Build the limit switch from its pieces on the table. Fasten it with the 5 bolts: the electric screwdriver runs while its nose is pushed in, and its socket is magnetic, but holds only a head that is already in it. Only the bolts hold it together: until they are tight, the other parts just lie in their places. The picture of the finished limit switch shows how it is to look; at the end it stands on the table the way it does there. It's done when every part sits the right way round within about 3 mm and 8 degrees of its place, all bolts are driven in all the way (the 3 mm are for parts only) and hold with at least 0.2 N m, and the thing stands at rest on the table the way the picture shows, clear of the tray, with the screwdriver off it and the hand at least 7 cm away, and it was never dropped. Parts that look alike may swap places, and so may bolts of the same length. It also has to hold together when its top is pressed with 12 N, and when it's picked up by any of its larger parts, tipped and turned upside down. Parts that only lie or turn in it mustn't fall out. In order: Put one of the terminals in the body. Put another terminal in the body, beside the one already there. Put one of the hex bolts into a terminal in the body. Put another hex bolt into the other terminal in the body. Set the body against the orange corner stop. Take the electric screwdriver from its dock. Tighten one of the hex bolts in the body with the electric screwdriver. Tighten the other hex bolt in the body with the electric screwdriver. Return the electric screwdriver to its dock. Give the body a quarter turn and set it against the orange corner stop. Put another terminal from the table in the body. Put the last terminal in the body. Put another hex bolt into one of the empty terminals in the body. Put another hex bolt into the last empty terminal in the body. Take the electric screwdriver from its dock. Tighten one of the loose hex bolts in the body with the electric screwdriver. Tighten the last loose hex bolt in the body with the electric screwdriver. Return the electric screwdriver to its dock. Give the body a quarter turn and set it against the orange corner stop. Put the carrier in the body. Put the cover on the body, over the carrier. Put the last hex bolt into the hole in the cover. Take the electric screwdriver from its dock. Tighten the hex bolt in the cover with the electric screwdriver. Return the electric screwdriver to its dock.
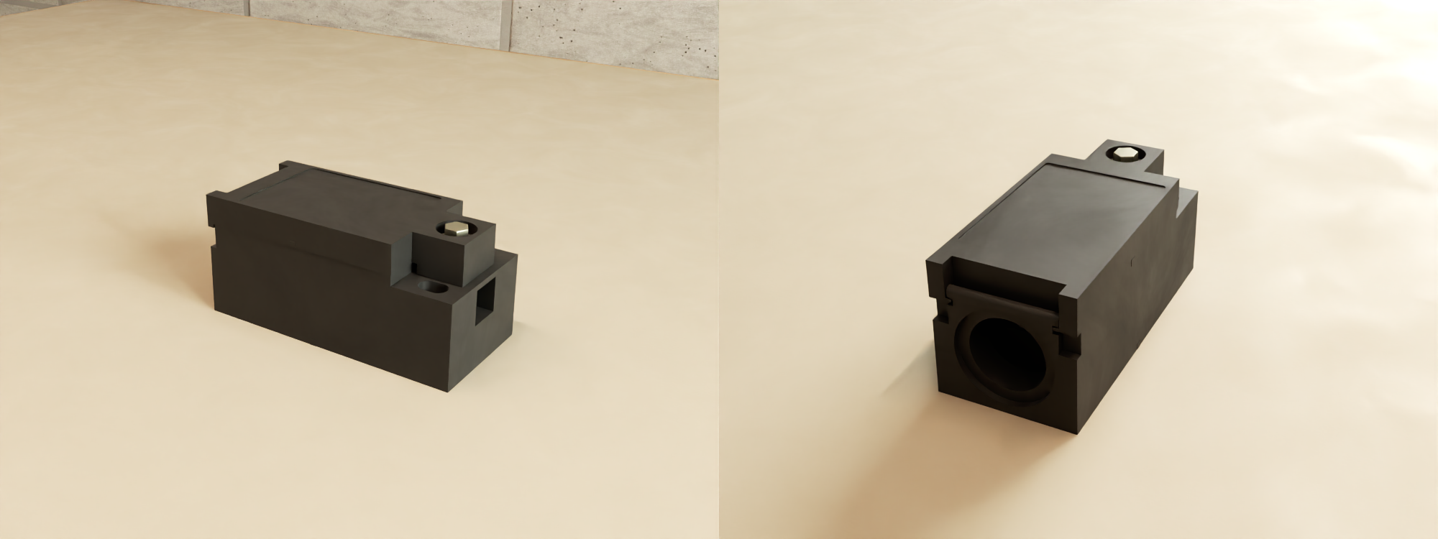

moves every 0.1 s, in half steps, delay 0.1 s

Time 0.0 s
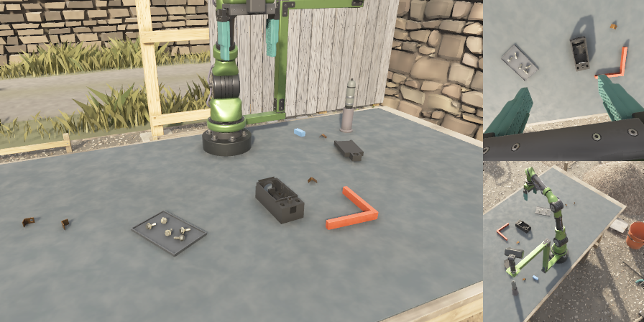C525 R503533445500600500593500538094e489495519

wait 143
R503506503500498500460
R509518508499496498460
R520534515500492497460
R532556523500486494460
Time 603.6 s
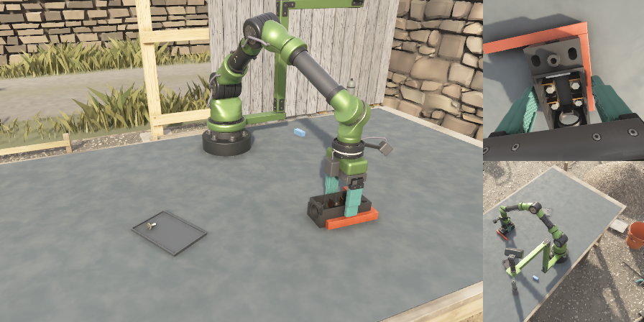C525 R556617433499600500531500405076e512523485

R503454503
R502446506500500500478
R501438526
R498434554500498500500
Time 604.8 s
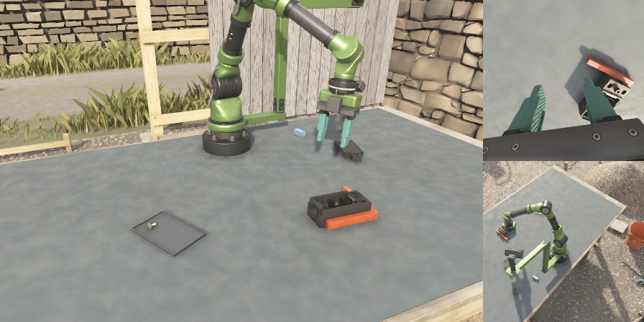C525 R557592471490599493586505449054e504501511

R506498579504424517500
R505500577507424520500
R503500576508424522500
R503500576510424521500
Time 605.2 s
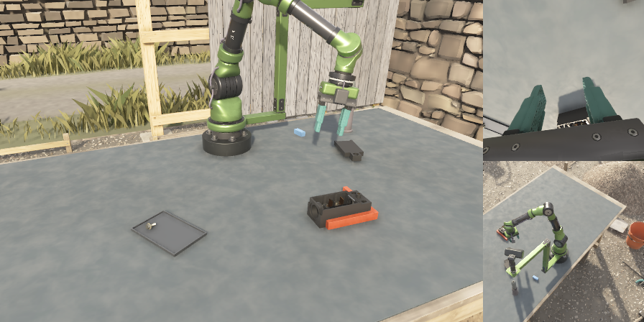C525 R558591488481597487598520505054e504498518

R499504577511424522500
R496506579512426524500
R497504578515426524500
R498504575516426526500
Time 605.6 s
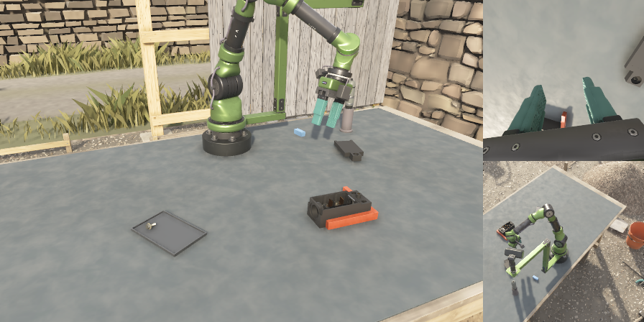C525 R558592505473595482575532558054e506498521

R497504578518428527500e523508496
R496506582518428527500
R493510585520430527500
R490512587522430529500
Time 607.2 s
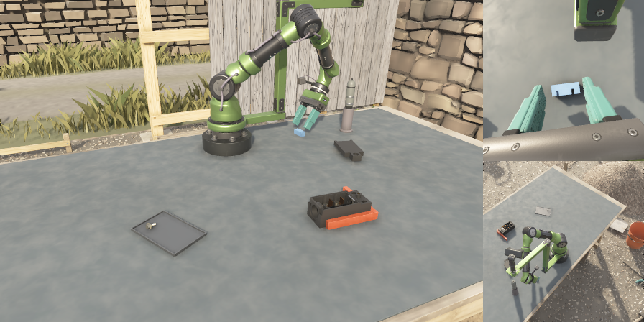C525 R552616568454584470445501584054e546522532

hold
hold
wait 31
R501504502500502500500
R503512503500508500500
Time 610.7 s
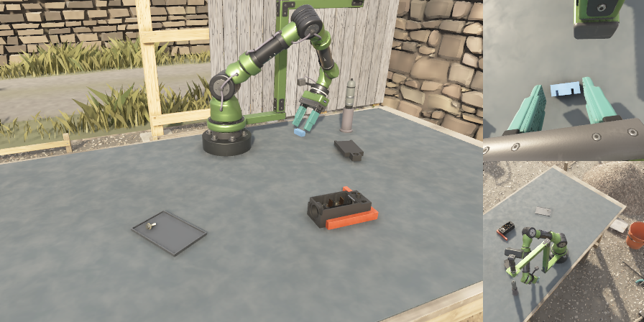C525 R552617568455584470446501584054e546522532

R503520503500508500500
R501522502
R498518501
hold
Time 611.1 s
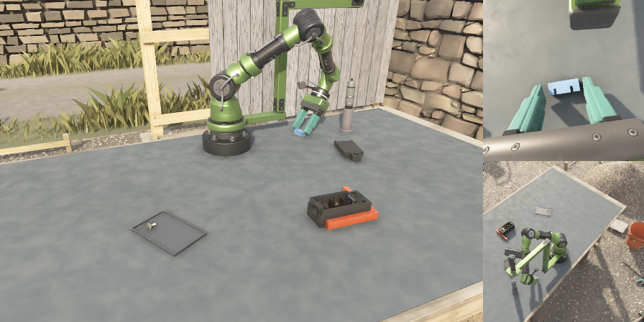C525 R553621568453584472449501586054e548525532

R500502500
hold
R500500500500500500460
R500500500500500500460
R500500500500500500460
hold
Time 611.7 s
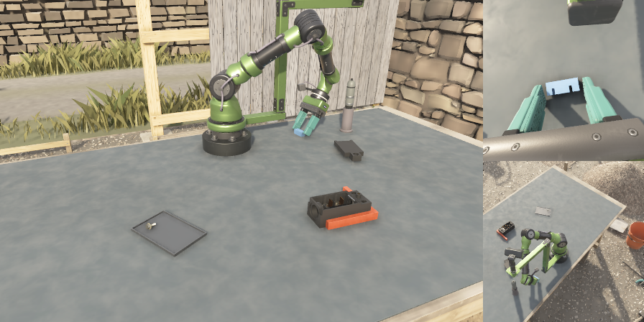C525 R553622568453584472449501586054e548526532

R500500500500500500460
R500500500500500500490
R500500500500500500490
R500500500500500500490
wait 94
R500498500
R502486499502500499500
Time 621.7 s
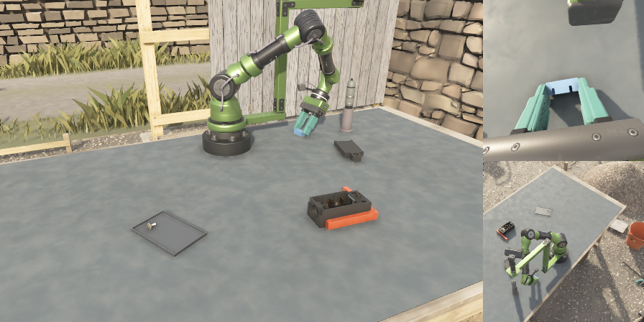C525 R553622569453584472449501586042e548526532

R502472496500498497500
R509462474497496490500e470466486
R523458447493492482500
R532464426492488478500
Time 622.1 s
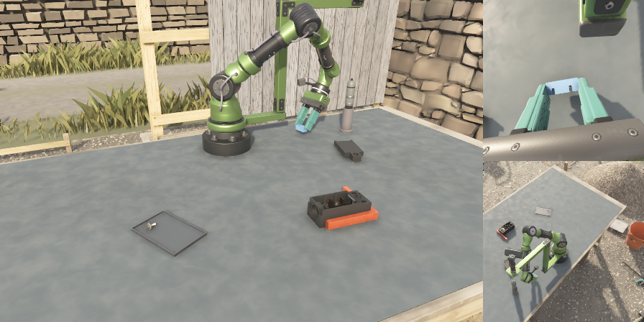C525 R554615564459586470447505585042e545521530

R536474415490486479500
R537482407490486479500
R537486404492486481500
R535488402497488484500e455476465
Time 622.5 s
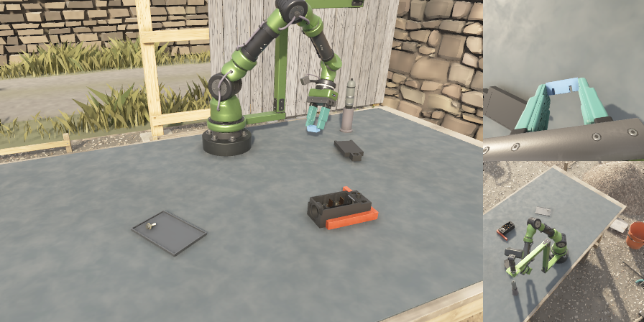C525 R562610546476589461441518578042e534511526

R534492404506488485500
R534496406516488484500
R533498409524488485500
R533498412533488480500
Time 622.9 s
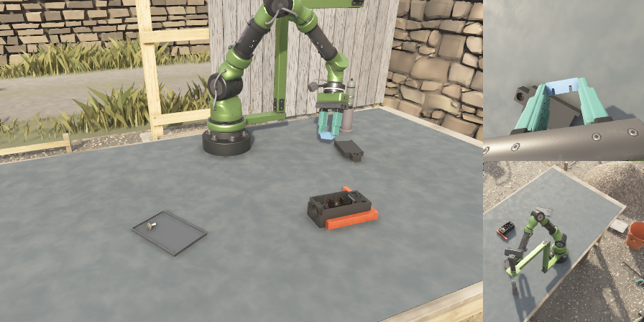C525 R570609525490594467436520574042e523506517

R531498416539488478500
R531502422543490477500e433524410
R528506424545490473500
R526508426545490470500
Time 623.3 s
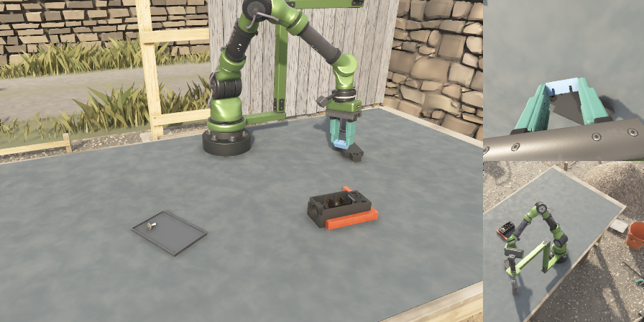C525 R576609507507600496432508573042e510508501

R526506428545492470500
R527506430542492470500
R527508430541492468500
R526514434537494469500
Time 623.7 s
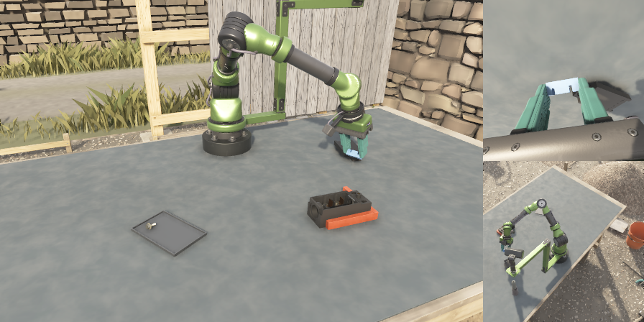C525 R582610492529591529428500570042e496524480

R522518439531496471500
R517526452525496477500
R513532466519496482500
R509530482512498487500
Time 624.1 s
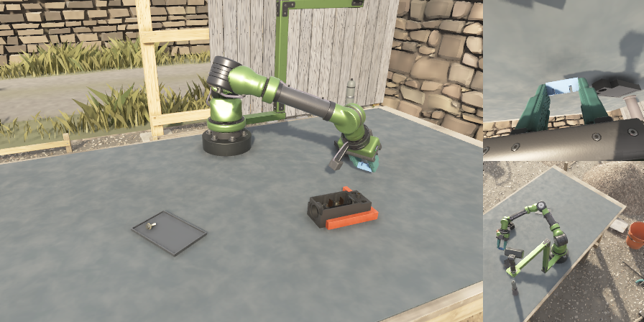C525 R587615480544575549426499567042e489546467

R505524493506500492500
R502514499
hold
hold
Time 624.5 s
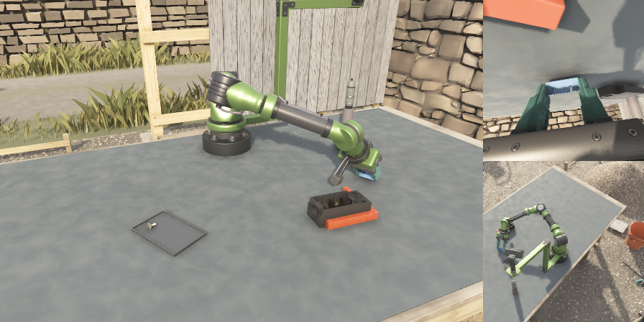C525 R588619478547571553426500567042e488555465

hold
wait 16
R500504500
R502508499500500500515
R502508499500500500513
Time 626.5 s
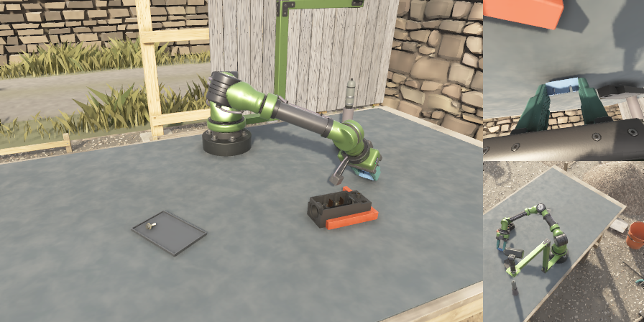C525 R588619479547571553426500567042e488555465

R500504500
hold
hold
hold
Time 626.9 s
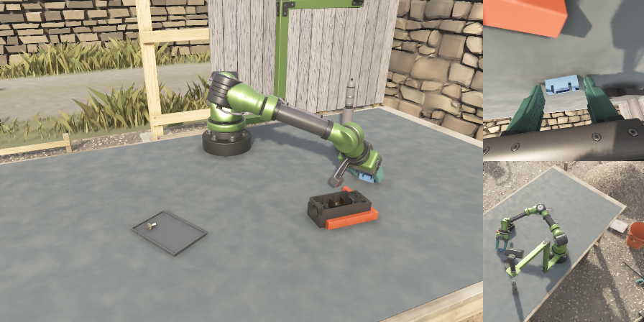C525 R588620478547571553426500567055e489556465

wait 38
R500488500
R500474500e496492501
R500472500503510516500
R503482500508524538475
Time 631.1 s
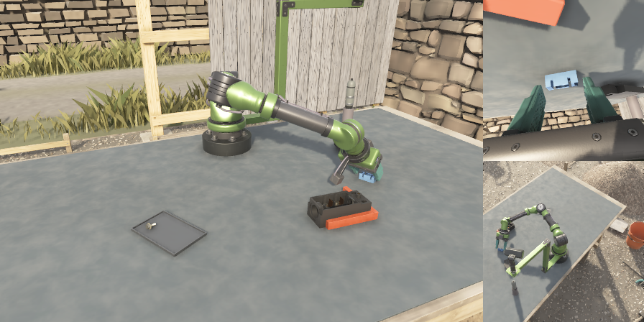C525 R588618478547571553426500567055e488554465

R503490500508536550500
R498492501508542556500
R497492500506544557500
R498494501502546556500
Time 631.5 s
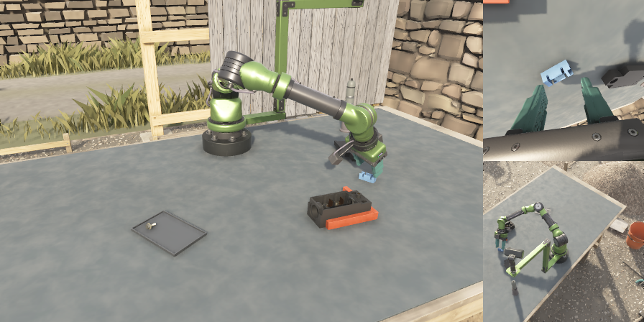C525 R588615478533582547448474582042e497542470

R497496503497546555500
R497498503495548554500
R496500501493550553500
R496502501491550552500e557490533
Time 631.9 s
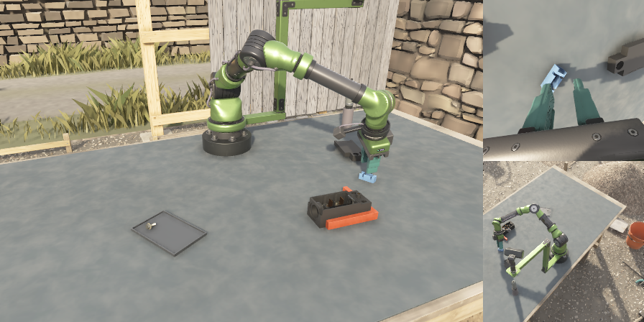C525 R587614479515591540487462592030e511533478

R497502503487552550500
R497506500483552548500
R498506501479548544500
R498508501481544540500
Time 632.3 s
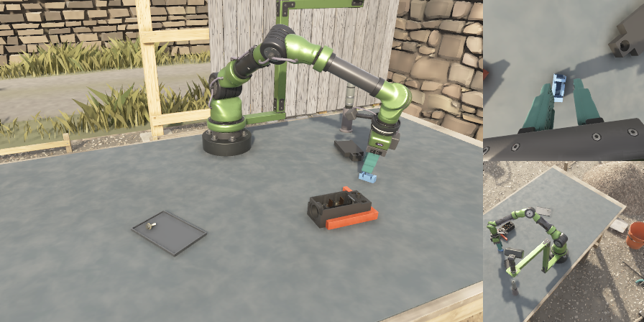C525 R586614479490595529541477588030e523532485

R500508500483534530500
R500512500488522520500
R500508500495510509500
R500504500
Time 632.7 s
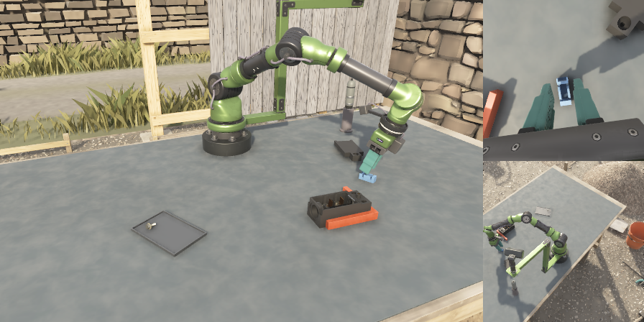C525 R586616479475594522566500575030e532534491

R500502500500500500500
hold
R500500500
hold
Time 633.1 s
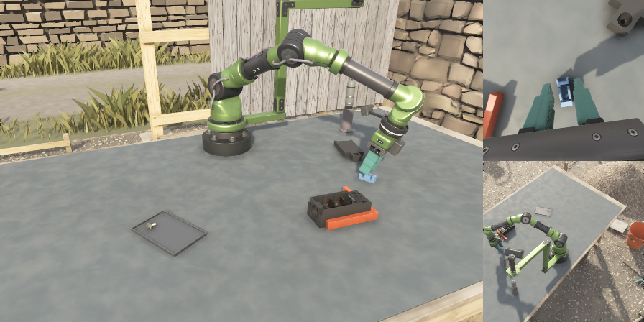C525 R586617479474594522567501575030e533535491

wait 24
R500502500
R500510500
R499516498
R499516498
R500512500
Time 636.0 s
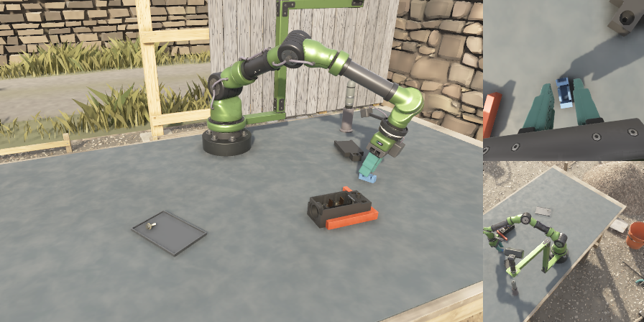C525 R586618479474594522567501575030e533536491

hold
R500502500
R500500500500500500470
hold
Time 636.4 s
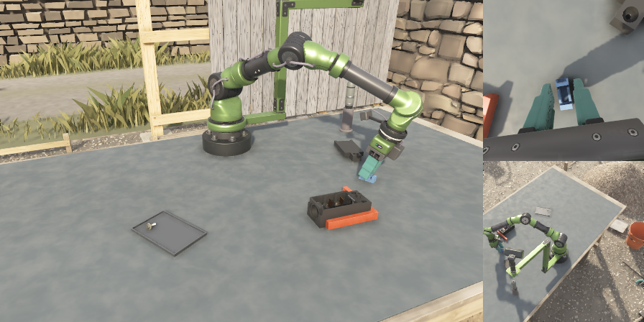C525 R586620479474594522567501575030e533536491

hold
hold
hold
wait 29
R499492498499498498500
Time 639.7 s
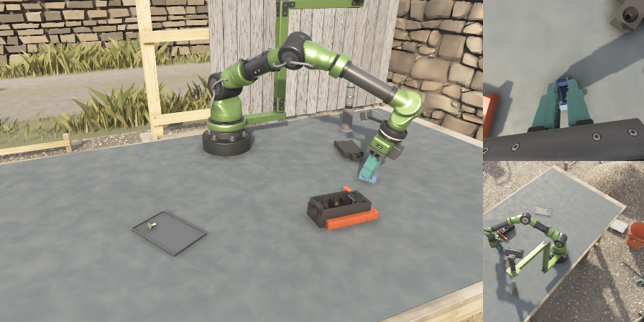C525 R586620479474594522567501575016e533536491

R499476498499496498500
R494460490499490498500
R480446470499480498500
R466444450500468497500
